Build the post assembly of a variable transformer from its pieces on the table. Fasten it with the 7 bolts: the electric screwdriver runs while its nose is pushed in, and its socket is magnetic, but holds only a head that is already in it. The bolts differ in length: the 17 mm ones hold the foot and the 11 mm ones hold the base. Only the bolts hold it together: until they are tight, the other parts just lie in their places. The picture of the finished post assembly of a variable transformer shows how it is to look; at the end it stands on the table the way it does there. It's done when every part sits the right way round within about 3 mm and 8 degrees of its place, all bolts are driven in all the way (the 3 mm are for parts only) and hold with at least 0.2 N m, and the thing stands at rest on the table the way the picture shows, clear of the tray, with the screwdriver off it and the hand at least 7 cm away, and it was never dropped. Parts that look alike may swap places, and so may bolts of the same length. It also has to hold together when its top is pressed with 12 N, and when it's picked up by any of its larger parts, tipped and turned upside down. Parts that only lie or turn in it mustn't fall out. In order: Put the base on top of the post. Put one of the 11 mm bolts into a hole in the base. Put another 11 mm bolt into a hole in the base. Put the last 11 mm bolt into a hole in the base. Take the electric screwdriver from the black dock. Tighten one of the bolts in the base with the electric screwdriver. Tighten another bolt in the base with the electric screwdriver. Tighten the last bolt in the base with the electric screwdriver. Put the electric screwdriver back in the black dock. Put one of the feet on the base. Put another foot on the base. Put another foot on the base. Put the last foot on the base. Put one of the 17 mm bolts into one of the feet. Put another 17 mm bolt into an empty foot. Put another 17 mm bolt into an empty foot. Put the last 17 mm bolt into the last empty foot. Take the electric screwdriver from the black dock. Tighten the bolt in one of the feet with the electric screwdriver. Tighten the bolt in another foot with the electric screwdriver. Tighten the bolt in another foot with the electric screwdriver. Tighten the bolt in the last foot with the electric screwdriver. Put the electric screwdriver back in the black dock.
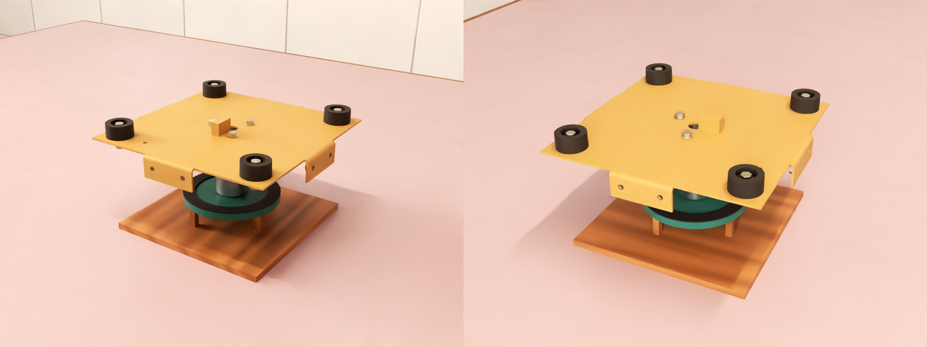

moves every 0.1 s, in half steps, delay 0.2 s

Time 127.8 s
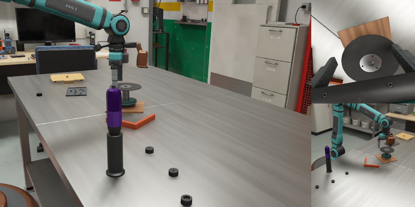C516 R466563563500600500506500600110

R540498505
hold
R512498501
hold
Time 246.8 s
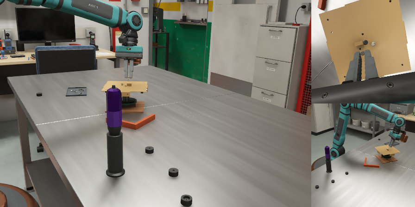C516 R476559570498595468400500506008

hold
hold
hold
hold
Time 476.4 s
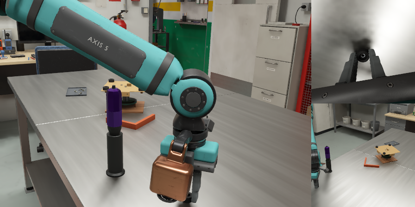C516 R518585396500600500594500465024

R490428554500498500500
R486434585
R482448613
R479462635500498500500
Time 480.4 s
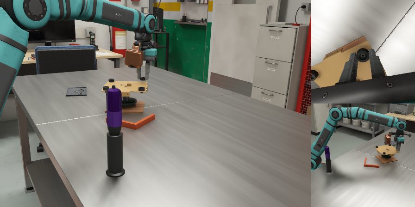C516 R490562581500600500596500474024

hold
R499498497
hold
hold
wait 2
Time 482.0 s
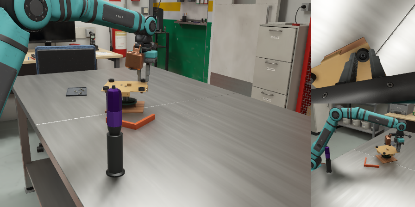C516 R491564581500600500596500474024

R499496497
hold
hold
hold
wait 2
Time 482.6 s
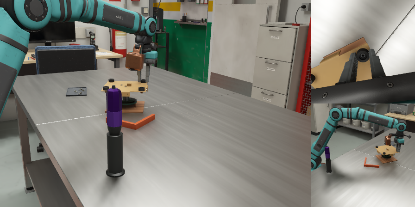C516 R491564581500600500596500474024

hold
R498496499501500498515
R498496499501500498509
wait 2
R499498497
hold
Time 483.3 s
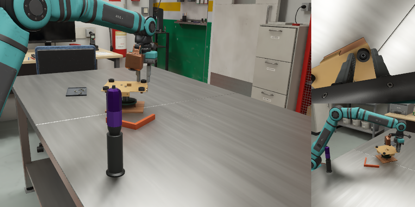C516 R491564581500600500596500474033

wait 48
R499496497
R499488497
R499476497
R494462498500498500500
R486454503500496500500
R467454514502488501500
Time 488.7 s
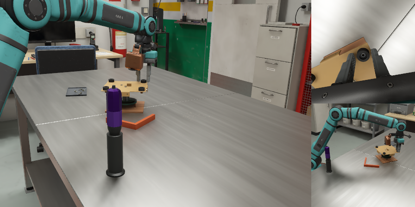C516 R491564581500600501596500474033

R444460525503482499540
R417474541506470499540
R394486554508462498540
R378498563510454499540
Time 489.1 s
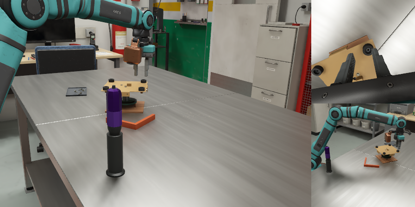C516 R487558583500600501598500478045

R373504567510452499525
R371508570509450501500
R372508573509450501500
R369508573511450502500
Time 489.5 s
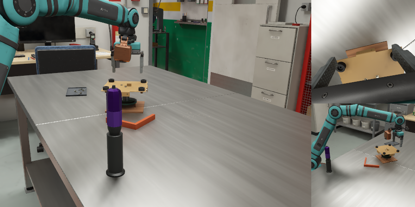C516 R470557592500600505600500499110

R367508572511448502500
R367508572509448504500
R365506571509448504500
R364506573508450506500
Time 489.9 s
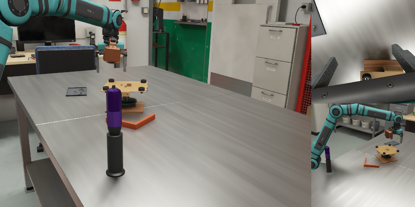C516 R451558603498600509597500525110

R365504571510450507500
R368502568510450507500
R372504566508452506500
R384510557508456506500
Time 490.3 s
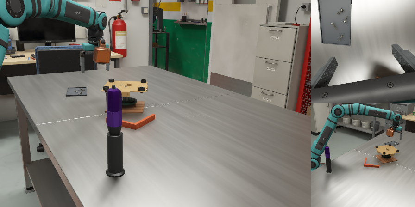C516 R431560615493599512586500550110

R402518550506464506500
R424528538504472505500
R441540530504478505500
R461546519
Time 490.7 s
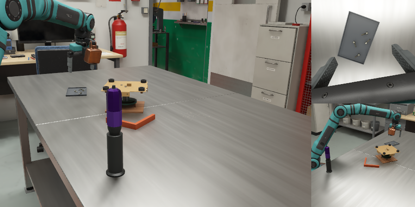C516 R413562624487598513572500569110

R476544510502492501500
R486528503502496501500
hold
hold
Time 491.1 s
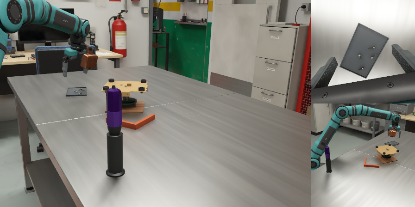C516 R405568628484598513565500576110

hold
hold
hold
hold
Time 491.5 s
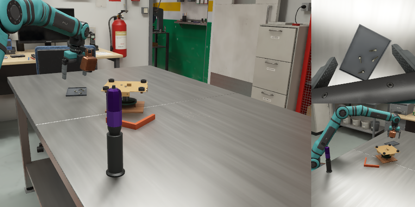C516 R404570629484598514564500576110

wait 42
R499496497500500500460
R501490498500498500460
R503478499499496497460
R503466499498492496460
R504456501496486492460
R505460503492476490475
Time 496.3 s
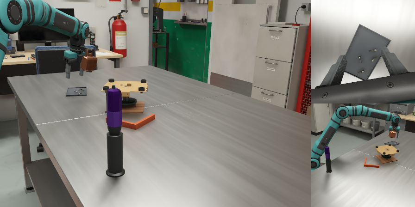C516 R405570629484598513564500577060

R508472503490468486500
R508488503490462483500
R508498503489458481500
R507504500490456479500
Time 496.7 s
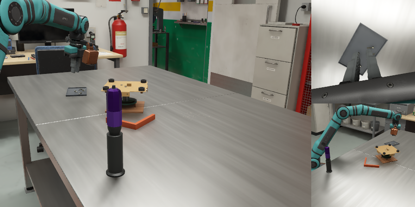C516 R405564629487599509556500583014

R508506503491454477500
R506508502493454478500
R506506502494454477500
R509506501497454476500
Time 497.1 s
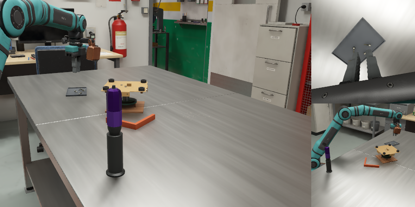C516 R407565630497600501536500593014

R509506501498454474500
R509506501498454474500
R506508502500454476500
R506508502501454477500
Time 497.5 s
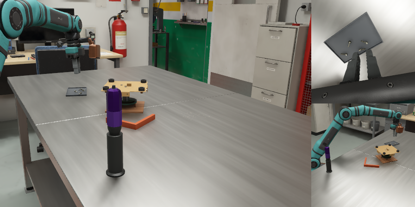C516 R408567631509600499512500599014

R506508502502454475500
R506506502504452476500
R506506502507452476500
R505506503508454477500
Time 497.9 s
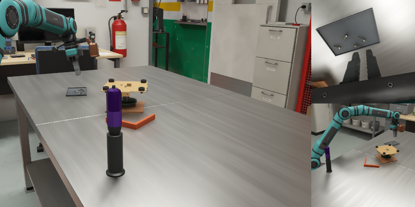C516 R409568631521598503488500599014

R506506502508454477500
R505506503510454478500
R505508503512454479500
R505506503515454478500
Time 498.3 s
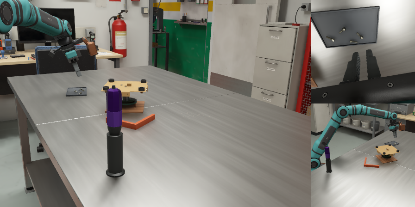C516 R410570632531594512464500593014

R503508502515454478500
R504514501515456481500
R504520501516458484500
R504534501513464487500
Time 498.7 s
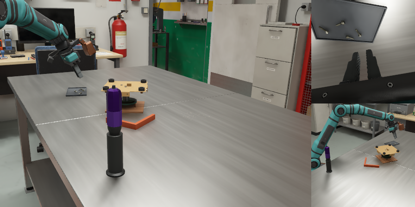C516 R411571633537589526442500582014

R504546501512470489500
R503550499510478492500
R503544499506486494500
R501530498
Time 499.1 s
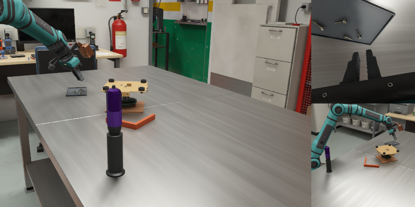C516 R412576633537584540427500568014

hold
hold
R499500497
hold
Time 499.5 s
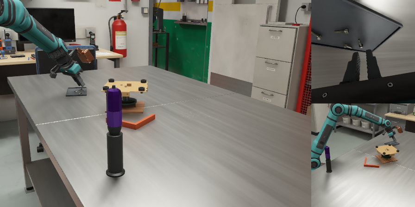C516 R412582633536582544423500564014

hold
hold
hold
hold
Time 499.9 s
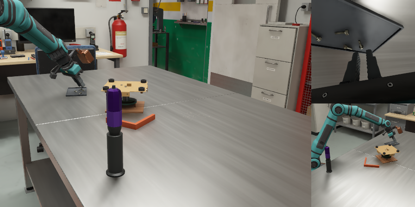C516 R412583633536582544423500564014

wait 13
R499502497
R501506498
R501512498
R501512498
R499512497
R499510497
R499508497
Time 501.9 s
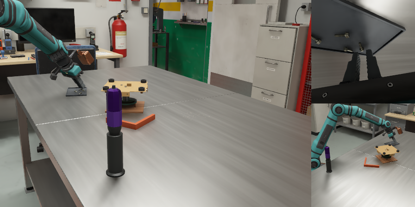C516 R412584633536582544423500564014

R498506499
R498504496
R498502496
hold
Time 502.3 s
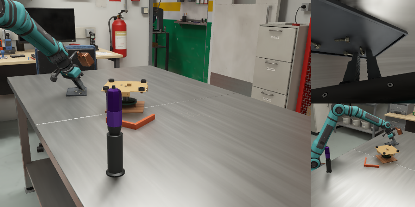C516 R412586633536582544423500564014

R499496497
hold
hold
hold
hold
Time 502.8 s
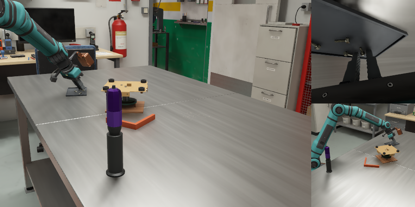C516 R412586633536582544423500564014

hold
hold
R498496499500500500486
hold
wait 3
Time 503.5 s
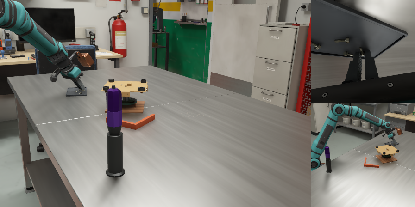C516 R412586633536582544423500564008

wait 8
R501490498502502501500
R501482498502508501500
R501474498500516500500
R501472498500524500500
R500476500501534498500
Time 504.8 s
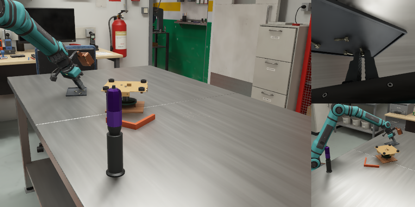C516 R412585633537582544424499565008

R500484500501542498500
R499490502501548498500
R501496503498552499500
R501496503498554499500
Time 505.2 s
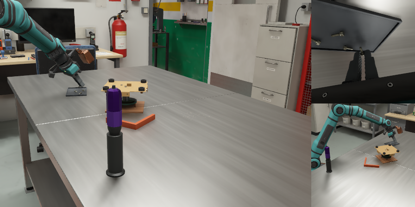C516 R412582634544582537437499577008

R502496501500554500500
R502496501500554500500
R502496501500552500500
R499502502498548499500
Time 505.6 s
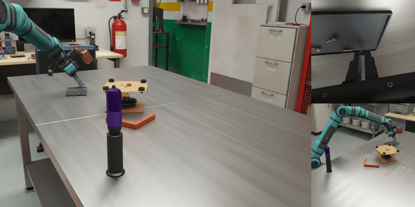C516 R413582634552582523460499592008

R500508500498540499500
R498514499498532499500
R501514498500524500500
R501510498
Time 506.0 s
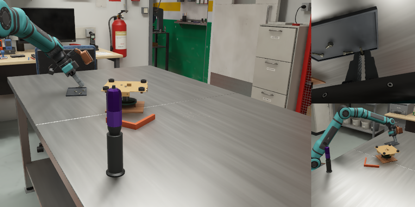C516 R413583635556582509484500599008

R501506498500508500500
hold
hold
R499496497
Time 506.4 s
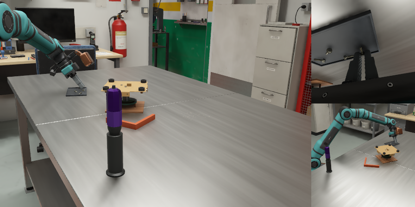C516 R413585635557582505492500600008

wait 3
R499498497
R499500497
R499504497
R499506497
hold
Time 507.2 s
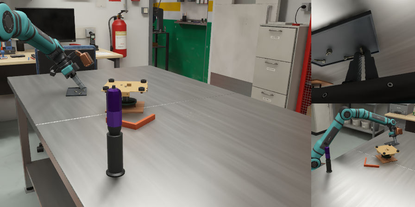C516 R413586635557582504492500600008

hold
R499496497
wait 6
R500496500500500500514
R500496500500500500506
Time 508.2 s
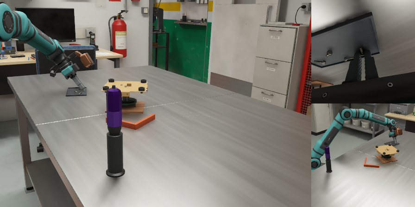C516 R413586635557582504492500600008

hold
hold
hold
hold
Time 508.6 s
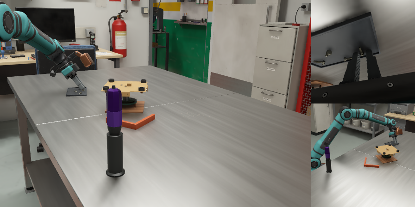C516 R413586635557582504492500600014

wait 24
R499496497
R499486497
R498474496
R499462494502502501500
R498454492502506501500
R501454488501514503500
R501460484499522504500
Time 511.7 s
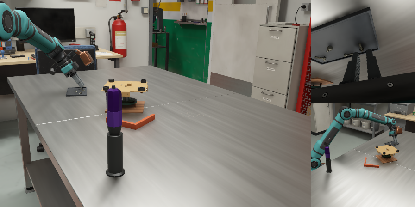C516 R413583635557582504493500600014

R502470479500532507500
R501482477501540510500
R502488475502546511500
R502494475502548511500
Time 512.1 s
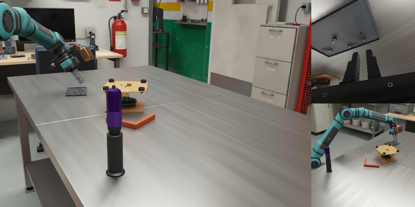C516 R413578632555584498504500600014

R502496475502550511500
R502496475502552511500
R501498474504552512500
R501498474504552512500
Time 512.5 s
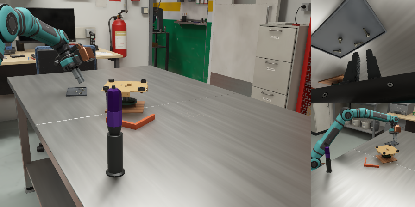C516 R414577629547587486529499596014

R501498474507552512500
R501496474507552512500
R501496474508552510500
R502496475508552510500
